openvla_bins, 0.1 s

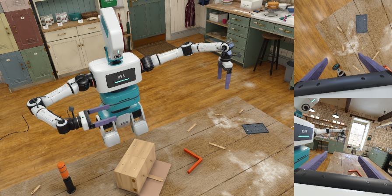R -201 80 1267, 91 -27 30, 40 42 -82, 128. L 524 -109 1574, 8 84 54, 9 53 -84, 128. Base. Camera 1854, -8 -83 -55

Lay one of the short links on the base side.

135 128 130 152 119 133 255 128 128 128 128 128 128 255 128 128 128
